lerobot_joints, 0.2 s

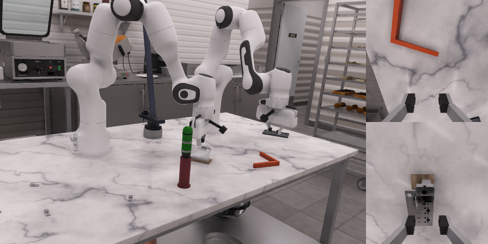R joints 29 16 15 141 -10 24 23, 395 -19 852, 0 0 -100, 50 -87 0, 36. L joints 0 7 4 145 0 28 -85, 521 328 890, 0 -1 -100, -100 -1 0, 36. Camera 1328 -910 1257, -74 62 -25, 63 77 6
{"right_j1.pos": 28.7, "right_j2.pos": 15.6, "right_j3.pos": 15.3, "right_j4.pos": 141.4, "right_j5.pos": -10.3, "right_j6.pos": 23.8, "right_j7.pos": 22.8, "right_grip.pos": 45, "left_j1.pos": -0.1, "left_j2.pos": 7.0, "left_j3.pos": 3.9, "left_j4.pos": 145.0, "left_j5.pos": -0.4, "left_j6.pos": 28.1, "left_j7.pos": -85.1, "left_grip.pos": 45}

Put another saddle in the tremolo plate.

{"right_j1.pos": 25.5, "right_j2.pos": 10.9, "right_j3.pos": 16.3, "right_j4.pos": 146.4, "right_j5.pos": -8.0, "right_j6.pos": 23.2, "right_j7.pos": 17.5, "right_grip.pos": 52, "left_j1.pos": -0.1, "left_j2.pos": 7.0, "left_j3.pos": 3.9, "left_j4.pos": 145.0, "left_j5.pos": -0.5, "left_j6.pos": 28.1, "left_j7.pos": -85.1, "left_grip.pos": 45}
